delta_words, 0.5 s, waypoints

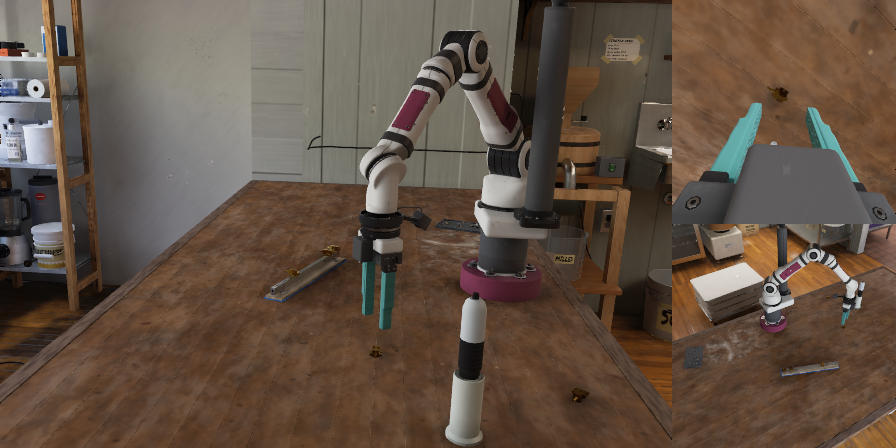R 76 400 951, 0 100 1, -41 -1 91, 50. Camera 470, 1 25 97, 100 -2 0

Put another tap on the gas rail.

R right 1 down 2 near 2 ccw 1
